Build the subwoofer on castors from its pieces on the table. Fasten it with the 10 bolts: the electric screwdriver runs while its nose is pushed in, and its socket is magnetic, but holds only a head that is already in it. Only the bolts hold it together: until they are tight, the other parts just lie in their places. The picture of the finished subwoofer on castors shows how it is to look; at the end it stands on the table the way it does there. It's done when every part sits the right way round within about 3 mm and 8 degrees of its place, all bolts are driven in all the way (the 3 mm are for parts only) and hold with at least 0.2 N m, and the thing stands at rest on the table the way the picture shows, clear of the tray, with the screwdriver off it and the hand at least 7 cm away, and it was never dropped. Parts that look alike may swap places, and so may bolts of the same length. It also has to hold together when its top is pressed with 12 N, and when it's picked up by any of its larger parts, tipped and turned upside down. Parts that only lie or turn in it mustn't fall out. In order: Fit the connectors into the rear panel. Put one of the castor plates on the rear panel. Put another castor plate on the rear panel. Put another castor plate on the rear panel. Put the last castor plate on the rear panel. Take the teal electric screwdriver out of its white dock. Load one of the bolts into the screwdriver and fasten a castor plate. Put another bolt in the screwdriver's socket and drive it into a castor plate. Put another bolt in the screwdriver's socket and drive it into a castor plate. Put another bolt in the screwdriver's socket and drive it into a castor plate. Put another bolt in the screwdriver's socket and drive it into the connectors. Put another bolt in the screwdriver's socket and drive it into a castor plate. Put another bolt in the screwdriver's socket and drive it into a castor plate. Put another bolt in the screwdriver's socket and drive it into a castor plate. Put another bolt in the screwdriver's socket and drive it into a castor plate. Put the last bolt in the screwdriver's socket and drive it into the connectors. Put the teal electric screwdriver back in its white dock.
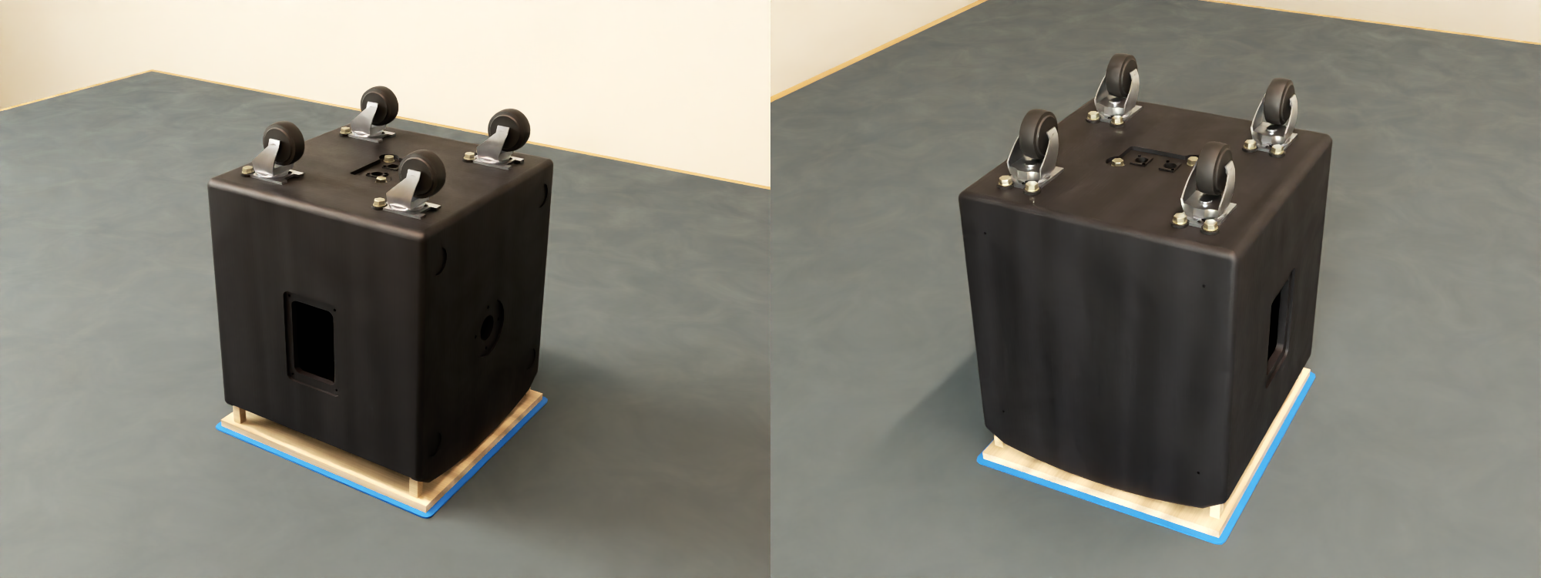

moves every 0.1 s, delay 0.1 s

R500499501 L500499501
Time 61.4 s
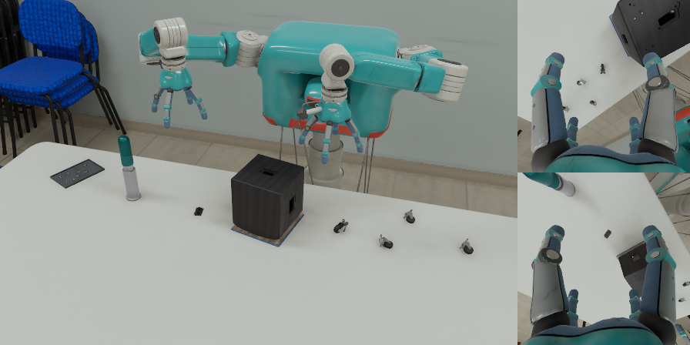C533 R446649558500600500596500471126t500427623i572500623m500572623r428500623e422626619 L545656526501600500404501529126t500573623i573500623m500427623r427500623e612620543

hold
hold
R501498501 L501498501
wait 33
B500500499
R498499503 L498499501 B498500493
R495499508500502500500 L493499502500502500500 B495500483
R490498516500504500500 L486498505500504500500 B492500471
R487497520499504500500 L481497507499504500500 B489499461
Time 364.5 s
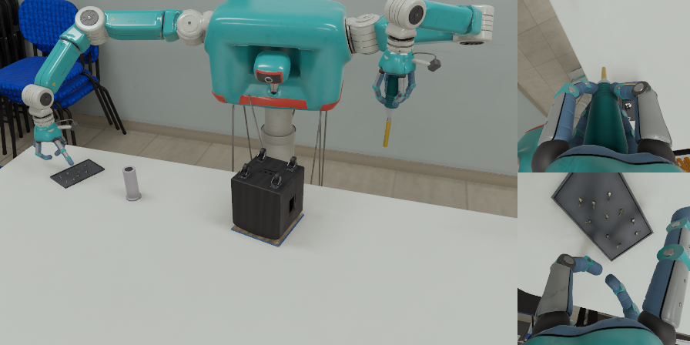C533 R331714606500600500441500419011t500488611i597500608m500513611r404500608e367623657 L582632539501600501516501401027t500520622i520500622m500480622r479500622e638599579

Lm498541465e501497501
Lm498541465
Lm498541465
Lm498541465
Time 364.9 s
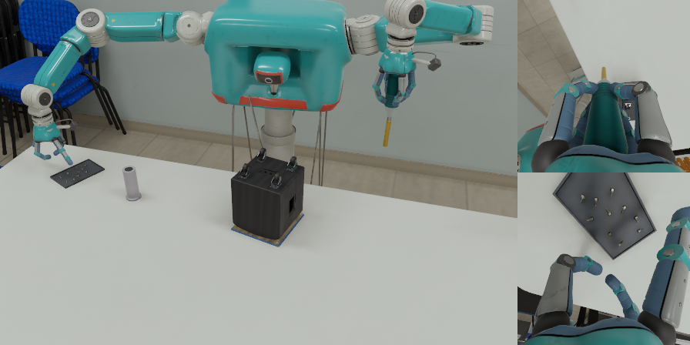C533 R330713606499600500441499419011t500488611i597500608m500513611r404500608e367623657 L582631539500600501516501401027t500520622i520500622m500480622r479500622e638598580

Lm498541465
Lm498541465
Lm498541465
Lm498541465
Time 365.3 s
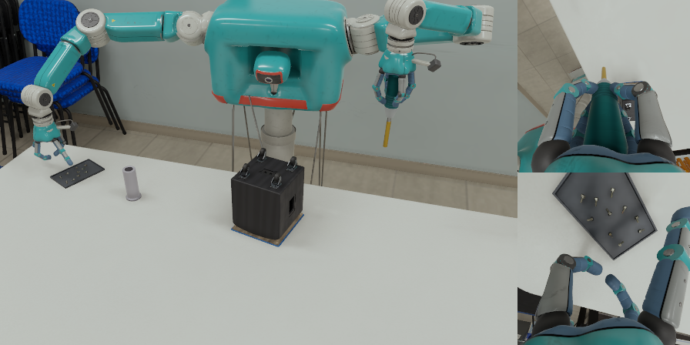C533 R330713607500600500441499419011t500488611i597500608m500513611r404500608e367623657 L582631539500600501516501401027t500520622i520500622m500480622r479500622e638598580

Lm498541465
Lm498541465
Lm498541465
Lm498541465
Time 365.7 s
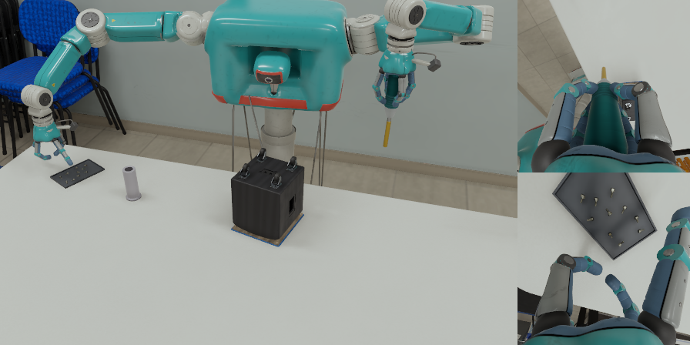C533 R330713606500600500441499419011t500488611i597500608m500513611r404500608e367623657 L582631539500600501516501401027t500520622i520500622m500480622r479500622e638598580

Lm498541465
Lm498541465
Lm498541465
Li459501462m498541465r541501464
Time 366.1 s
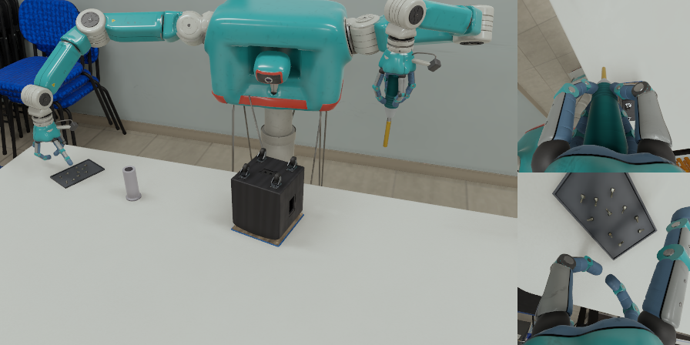C533 R330713606500600500441499419011t500488611i597500608m500513611r404500608e367623657 L582631539500600501516501401027t500520622i520500622m500480622r479500622e638598580

Li459501462m498541465r541501464
Li459501462m498541465r541501464
Li459501462m498541465r541501464
Li459501462m498541465r541501464
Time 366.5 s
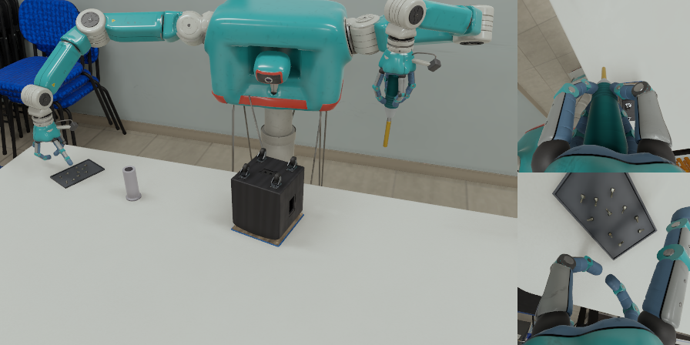C533 R330713606500600500441499419011t500488611i597500608m500513611r404500608e367623657 L582631539500600501516501401027t500520622i520500622m500480622r479500622e638598580

Li459501462m498541465r541501464
Li459501462m498541465r541501464
Li459501462m498541465r541501464
Li459501462m498541465r541501464
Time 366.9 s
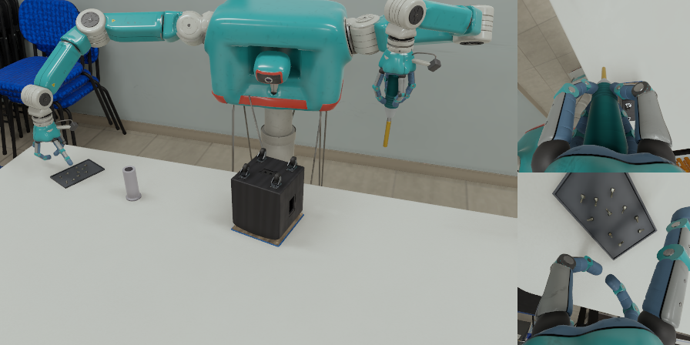C533 R330713606500600500441499419011t500488611i597500608m500513611r404500608e367623657 L582631539500600501516501401027t500520622i520500622m500480622r479500622e638598580

Li459501462m498541465r541501464
Li459501462m498541465r541501464
Li459501462m498541465r541501464
Li459501462m498541465r541501464
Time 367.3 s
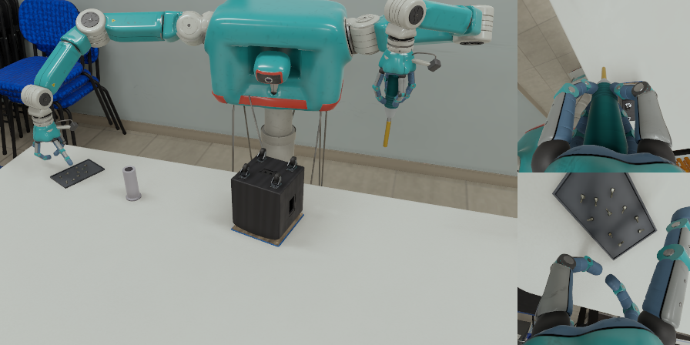C533 R330713606500600500441499419011t500488611i597500608m500513611r404500608e367623657 L582631539500600501516501401027t500520622i520500622m500480622r479500622e638598580

Li459501462m498541465r541501464
Li459501462m498541465r541501464
Li459501462m498541465r541501464
Li459501462m498541465r541501464
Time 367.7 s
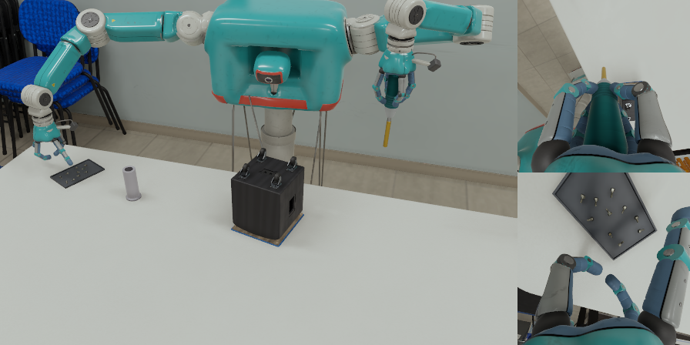C533 R330713606500600500441499419011t500488611i597500608m500513611r404500608e367623657 L582631539500600501516501401027t500520622i520500622m500480622r479500622e638598580

Li459501462m498541465r541501464
Li459501462m498541465r541501464
Li459501462m498541465r541501464
Li459501462m498541465r541501464
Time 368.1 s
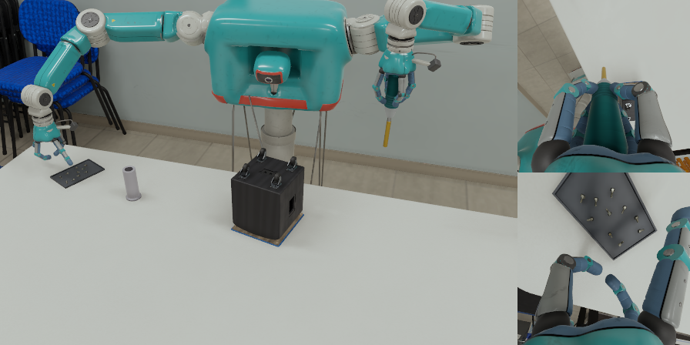C533 R330713606500600500441499419011t500488611i597500608m500513611r404500608e367623657 L582631539500600501516501401027t500520622i520500622m500480622r479500622e638598580

Li459501462m498541465r541501464
Li459501462m498541465r541501464
Li459501462m498541465r541501464
Li459501462m498541465r541501464
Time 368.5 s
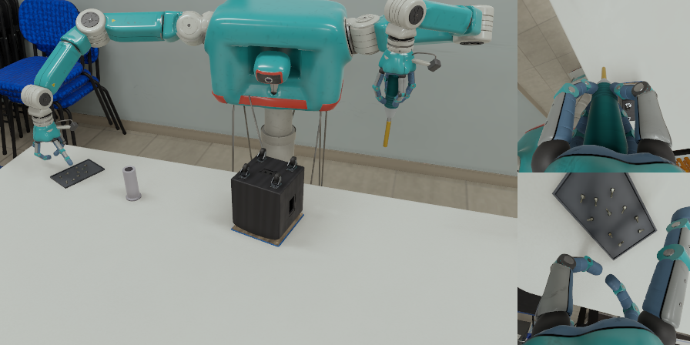C533 R330713606500600500441499419011t500488611i597500608m500513611r404500608e367623657 L582631539500600501516501401027t500520622i520500622m500480622r479500622e638598580

Li459501462m498541465r541501463
Li459501462m498541465r541501463
Li459501462m498541465r541501464
Li459501462m498541465r541501464
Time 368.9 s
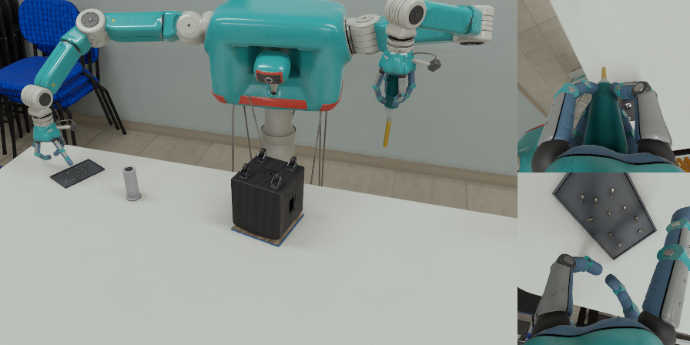C533 R330713606500600500441499419011t500488611i597500608m500513611r404500608e367623657 L582631539500600501516501401027t500520622i520500622m500480622r479500622e638598580

Li459501462m498541465r541501464
Li459501462m498541465r541501464
Li459501462m498541465r541501463
Li459501462m498541465r541501463
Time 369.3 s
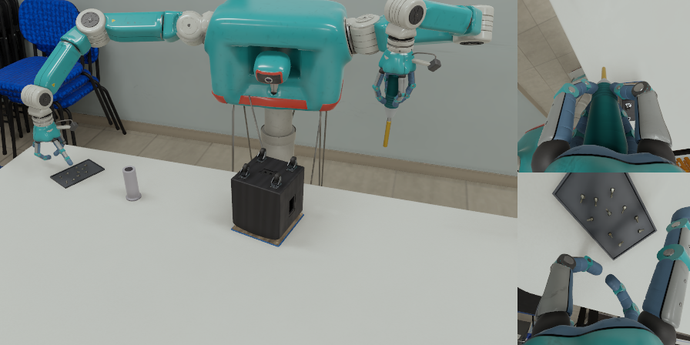C533 R330713606500600500441499419011t500488611i597500608m500513611r404500608e367623657 L582631539500600501516501401027t500520622i520500622m500480622r479500622e638598580

Li459501462m498541465r541501463
Li459501462m498541465r541501463
Li459501462m498541465r541501463
Li459501462m498541465r541501463
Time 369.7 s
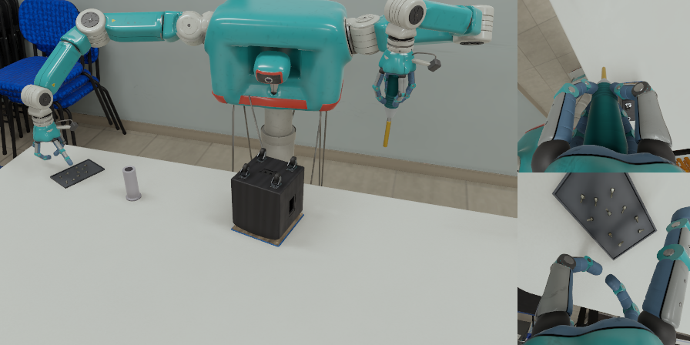C533 R330713606500600500441499419011t500488611i597500608m500513611r404500608e367623657 L582631539500600501516501401027t500520622i520500622m500480622r479500622e638598580

Li459501462m498541465r541501463
Li459501462m498541465r541501463
Li459501462m498541465r541501463
Li459501462m498541465r541501463
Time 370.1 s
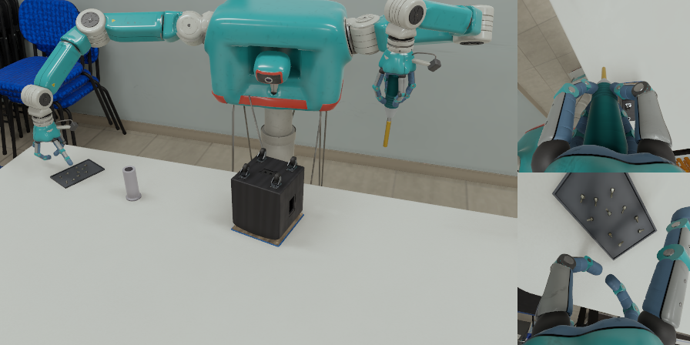C533 R330713606500600500441499419011t500488611i597500608m500513611r404500608e367623657 L582631539500600501516501401027t500520622i520500622m500480622r479500622e638598580

Li459501462m498541465r541501463
Li459501462m498541465r541501463
Li459501462m498541465r541501463
Li459501462m498541465r541501463
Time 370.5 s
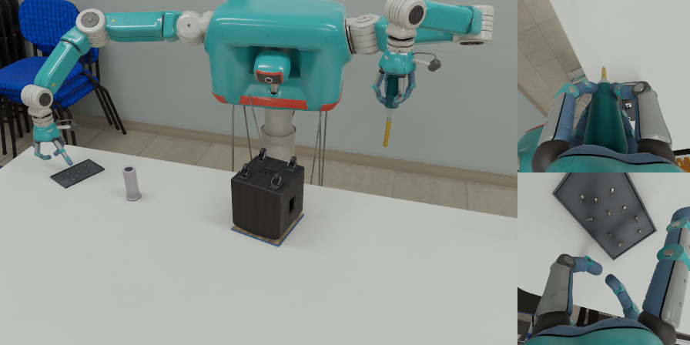C533 R330713606500600500441499419011t500488611i597500608m500513611r404500608e367623657 L582631539500600501516501401027t500520622i520500622m500480622r479500622e638598580

Li459501462m498541465r541501463
Li459501462m498541465r542501463
Li459501462m498541465r542501463
Li459501462m498541465r542501463
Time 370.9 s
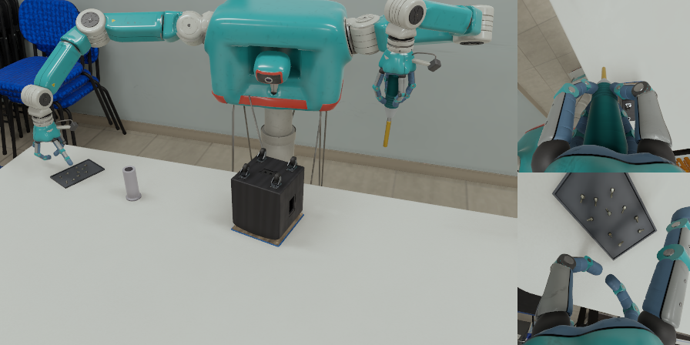C533 R330713606500600500441499419011t500488611i597500608m500513611r404500608e367623657 L582631539500600501516501401027t500520622i520500622m500480622r479500622e638598580

Li459501462m498541465r542501463
Li459501462m498541465r542501463
Li459501462m498541465r542501463
Li459501462m498541465r542501463
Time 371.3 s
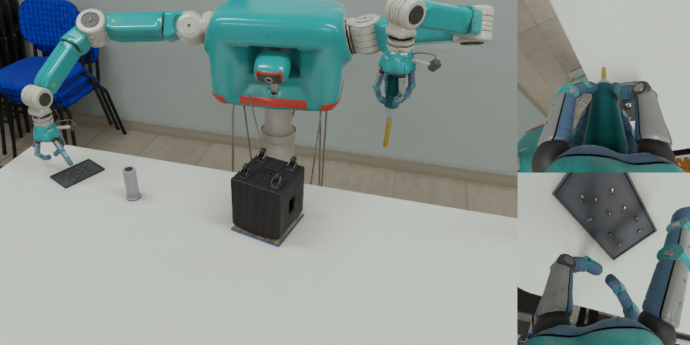C533 R330713606500600500441499419011t500488611i597500608m500513611r404500608e367623657 L582631539500600501516501401027t500520622i520500622m500480622r479500622e638598580

Li459501462m498541465r542501463
Li459501462m498541465r542501463
Li459501462m498541465r542501463
Li459501462m498541465r542501463
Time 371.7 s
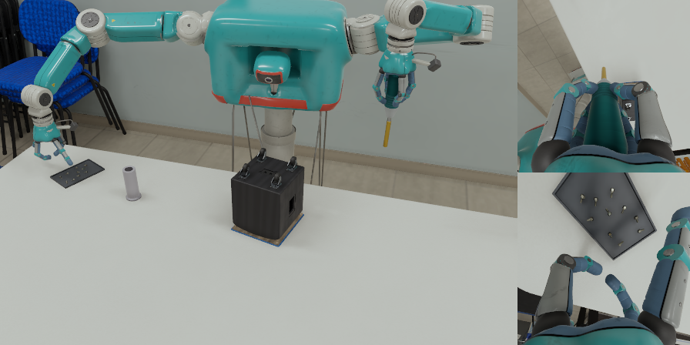C533 R330713606500600500441499419011t500488611i597500608m500513611r404500608e367623657 L582631539500600501516501401027t500520622i520500622m500480622r479500622e638598580

Li459501462m498541465r542501463
Li459501462m498541465r542501463
Li459501462m498541465r542501463
Li459501462m498541465r542501463
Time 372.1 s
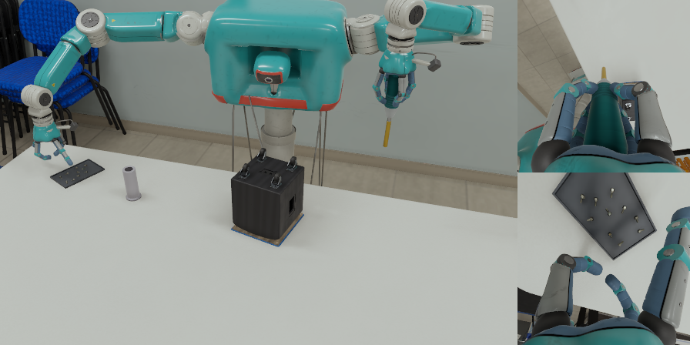C533 R330713606500600500441499419011t500488611i597500608m500513611r404500608e367623657 L582631539500600501516501401027t500520622i520500622m500480622r479500622e638598580

Li459501462m498541465r542501463
Li459501462m498541465r542501463
Li459501462m498541465r542501463
Li459501462m498541465r542501463
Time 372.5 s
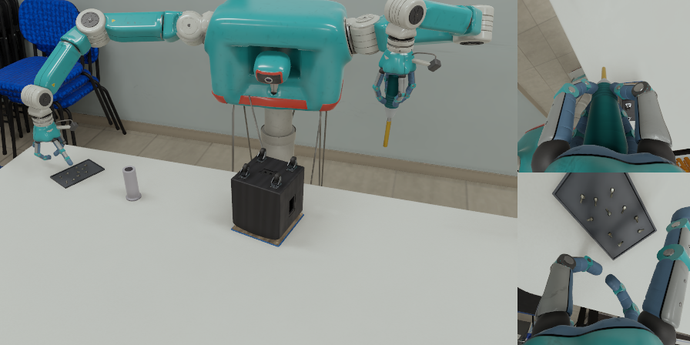C533 R330713606500600500441499419011t500488611i597500608m500513611r404500608e367623657 L582631539500600501516501401027t500520622i520500622m500480622r479500622e638598580

Li459501462m498541465r542501463
Li459501462m498541465r542501463
Li459501462m498541465r542501463
Li459501462m498541465r542501463
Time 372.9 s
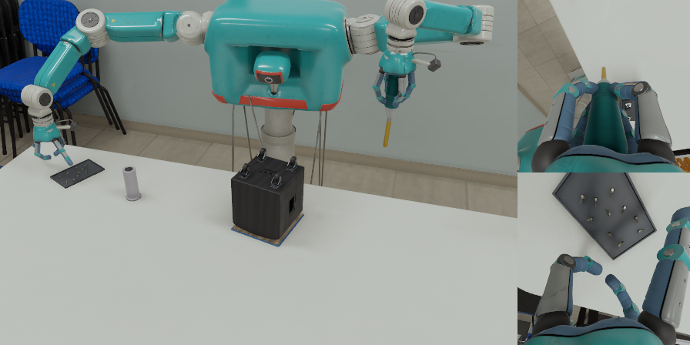C533 R330713606500600500441499419011t500488611i597500608m500513611r404500608e367623657 L582631539500600501516501401027t500520622i520500622m500480622r479500622e638598580

Li459501462m498541465r542501463
Li459501462m498541466r542501463
Li459501462m498541466r542501463
Li459501462m498541465r542501463
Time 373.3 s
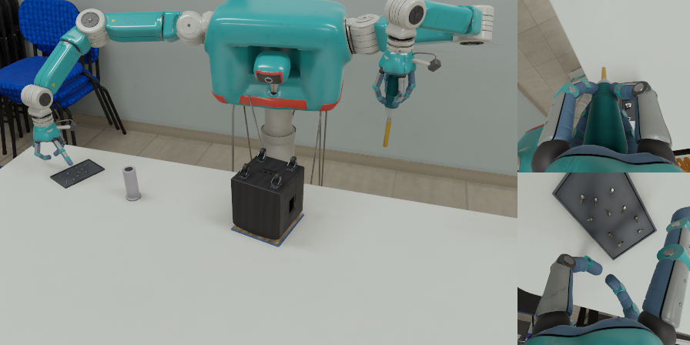C533 R330713606500600500441499419011t500488611i597500608m500513611r404500608e367623657 L582631539500600501516501401027t500520622i520500622m500480622r479500622e638598580

Li459501462m498541465r542501463
Li459501462m498541466r542501463
Li459501462m498541466r542501463
Li459501462m498541466r542501463
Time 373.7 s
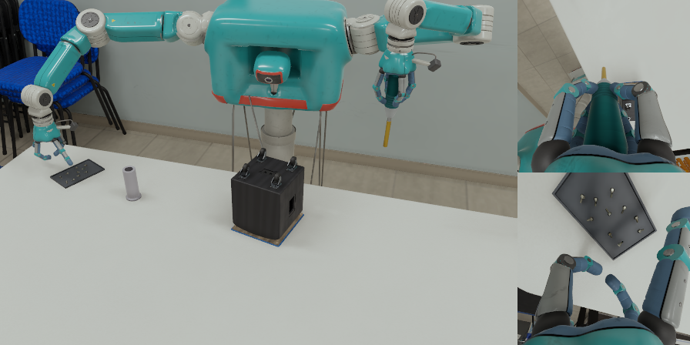C533 R330713606500600500441499419011t500488611i597500608m500513611r404500608e367623657 L582631539500600501516501401027t500520622i520500622m500480622r479500622e638598580

Li459501462m498541466r542501463
Li459501462m498541466r542501463
Li459501462m498541466r542501463
Li459501462m498541466r542501463
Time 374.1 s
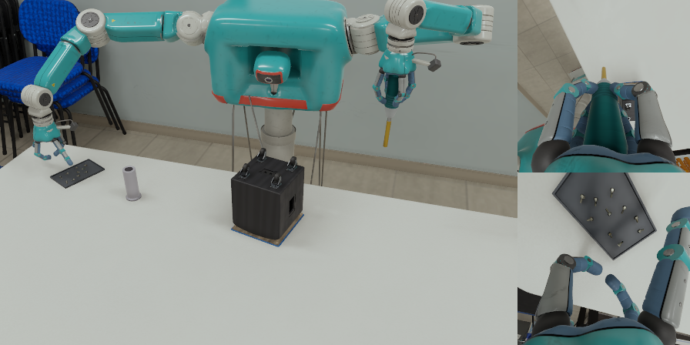C533 R330713606500600500441499419011t500488611i597500608m500513611r404500608e367623657 L582631539500600501516501401027t500520622i520500622m500480622r479500622e638598580

Li459501462m498541466r542501463
Li459501462m498541466r542501463
Li459501462m498541466r542501463
Li459501462m498541466r542501463
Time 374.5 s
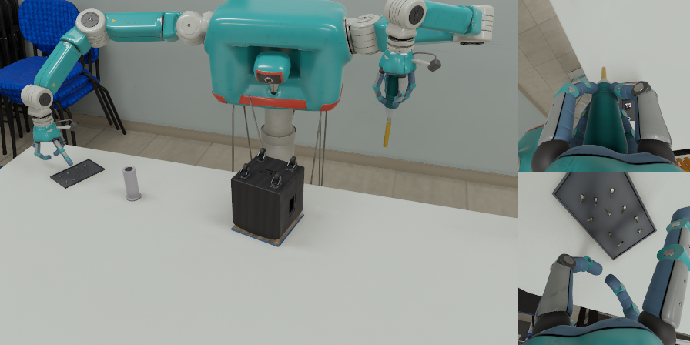C533 R330713606500600500441499419011t500488611i597500608m500513611r404500608e367623657 L582631539500600501516501401027t500520622i520500622m500480622r479500622e638598580

Li459501462m498541466r542501463
Li459501462m498541466r542501463
R502500502500501500500 Li459501462m498541466r542501463
R505502504500503500500 Li459501462m498541466r542501463
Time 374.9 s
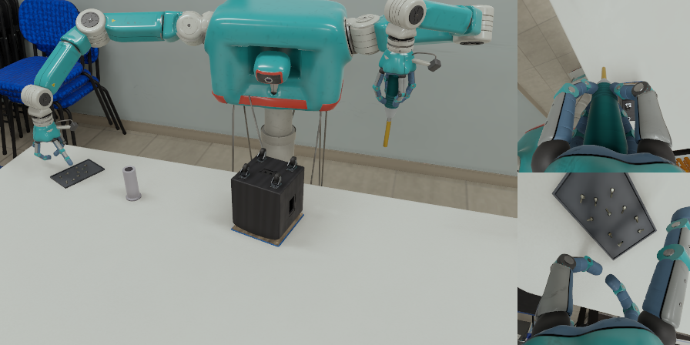C533 R330713606500600500441499419011t500488611i597500608m500513611r404500608e367623657 L582631539500600501516501401027t500520622i520500622m500480622r479500622e638598580

R510506508500507500500 Li459501462m498541466r542501463
R517510512500511500500 Li459501462m498541466r542501463
R522513515500513500500 Li459501462m498541466r542501463
R524515515500514500500 Li459501462m498541466r542501463
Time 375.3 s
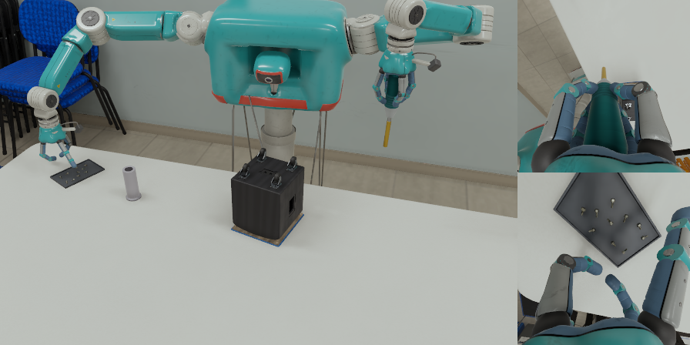C533 R336717610499600500431500427011t500488611i597500608m500513611r404500608e367621661 L582631539501600501516501401027t500520622i520500622m500480622r479500622e638598580

R521514513500513500500 Li459501462m498541466r542501463
R515510509500509500500 Li459501462m498541466r542501463
R508505505500505499500 Li459501462m498541466r542501463
R503501502 Li459501462m498541466r542501463
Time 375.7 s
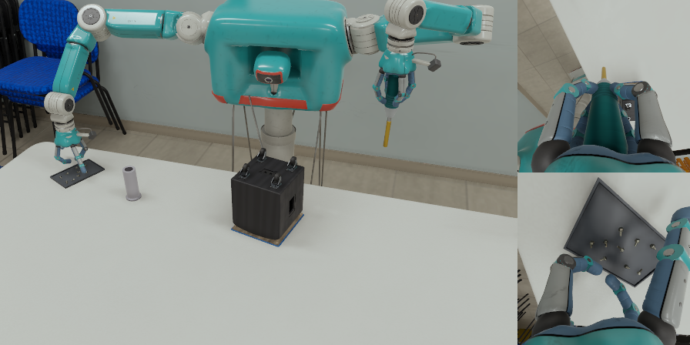C533 R344723615499600500420500439011t500488611i597500608m500513611r404500608e367620662 L582631539500600501516501401027t500520622i520500622m500480622r479500622e638598580

R501499501500501500500 Li459501462m498541466r542501463
Li459501462m498541466r542501463
Li459501462m498541466r542501463
Li459501462m498541466r542501463
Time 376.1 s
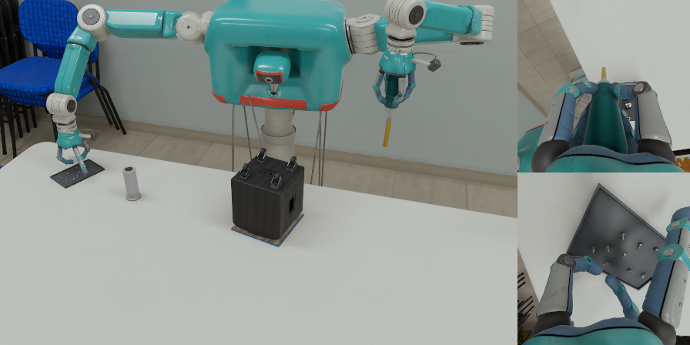C533 R344723615500600500419500441011t500488611i597500608m500513611r404500608e367620662 L582631539500600501516501401027t500520622i520500622m500480622r479500622e638598580

Li459501462m498541465r542501462
Li459501462m498541465r542501462
Li459501462m498541466r542501463
Li459501462m498541466r542501463
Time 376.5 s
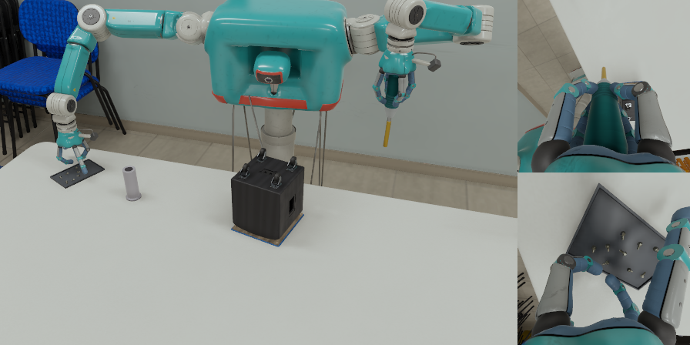C533 R344723615500600500420500441011t500488611i597500608m500513611r404500608e367620662 L582631539500600501516501401027t500520622i520500622m500480622r479500622e638598580

Li459501462m498541466r542501462
Li459502462m498541466r542501462
Li459502462m498541466r542502462
Li459502462m498541466r542502462
Li459502462m498541466r542502462
Li459502462m498541466r542502462
Li459502462m498541466r542502462
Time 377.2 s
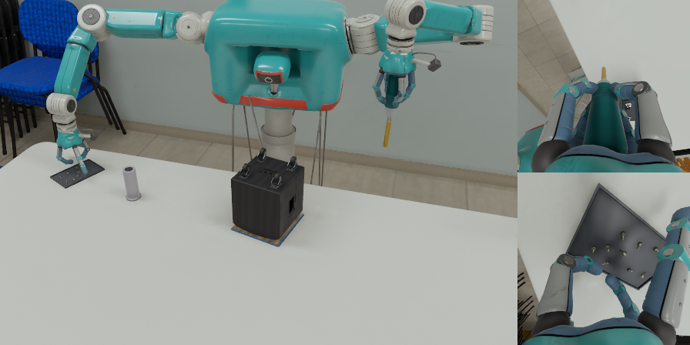C533 R344723615500600500420500441011t500488611i597500608m500513611r404500608e367620662 L582631539500600501516501401027t500520622i520500622m500480622r479500622e638598580

Li459502462m498541466r542502462
Li459502462m498541466r542502462
Li459502462m498541466r542502462
Li459502462m498541466r542502462
Li459502462m498541466r542502462
R500499500 Li459502462m498541466r542502462
R500502500 Li459502462m498541466r542502462
R500504500 Li459502462m498541466r542502462
R500505501 Li459502462m498541466r542502462
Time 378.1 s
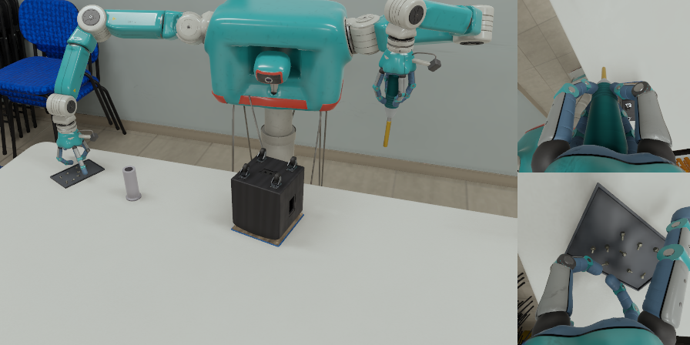C533 R344725615500600500420500441011t500488611i597500608m500513611r404500608e367621662 L582631539500600501516501401027t500520622i520500622m500480622r479500622e638598580

R501504501 Li459502462m498541466r542502462
R501504501 Li459502462m498541466r542502462
R500504500 Li459502462m498541466r542502462
R500505500 Li459502462m498541466r542502462
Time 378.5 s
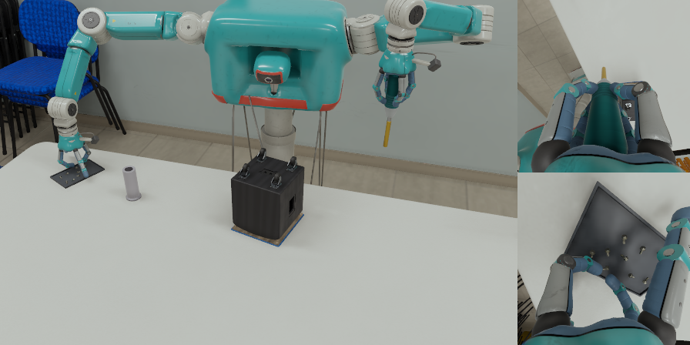C533 R344727615500600500419500441011t500488611i597500608m500513611r404500608e367623661 L582631539500600501516501401027t500520622i520500622m500480622r479500622e638598580

R500505501 Li459502462m498541466r542502462
R500504501 Li459502462m498541466r542502462
R500503501 Li459502462m498541466r542502462
R500503501 Li459502462m498541466r542502462
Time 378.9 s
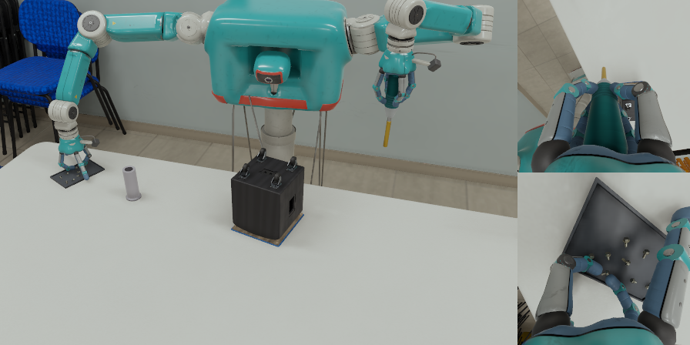C533 R344729615500600500420500441010t500488611i597500608m500512611r404500608e367625661 L582631539500600501516501401027t500520622i520500622m500480622r479500622e638598580

R500499501 Li459502462m498541466r542502462
Rt500499501 Li459502462m498541466r542502462
Li459502462m498541466r542502462
Li459502462m498541466r542502462
Rt500499501m500500501 Li459502462m498541466r542502462
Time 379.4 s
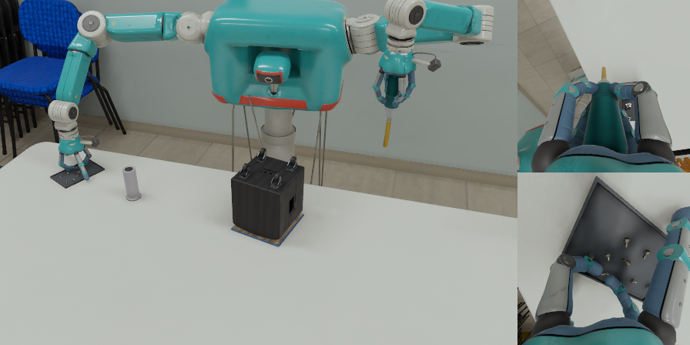C533 R344729615500600500420500441010t500488611i597500608m500512611r404500608e367625661 L582631539500600501516501401027t500520622i520500622m500480622r479500622e638598580

Li459502462m498541466r542502462
Li459502462m498541466r542502462
Rt500499501m500501501 Li459502462m498541466r542502462
Li459502462m498541466r542502462
Li459502462m498541466r542502462
Li459502462m498541466r542502462
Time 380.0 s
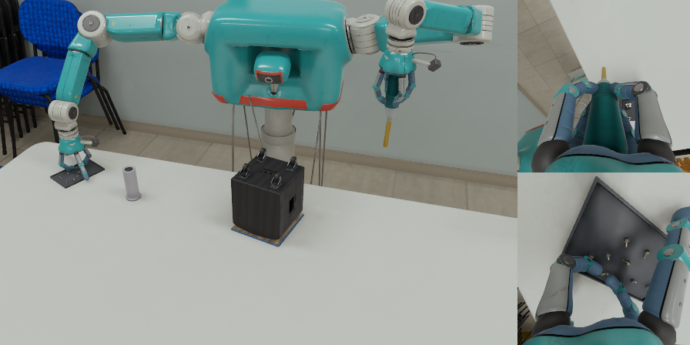C533 R344729615500600500420500441010t500488611i597500608m500512611r404500608e367625661 L582631539500600501516501401027t500520622i520500622m500480622r479500622e638598580

R501500500 Li459502462m498541466r542502462
Li459502462m498541466r542502462
Rt500504501m500496501 Li459502462m498541466r542502462
Li459502462m498541466r542502462
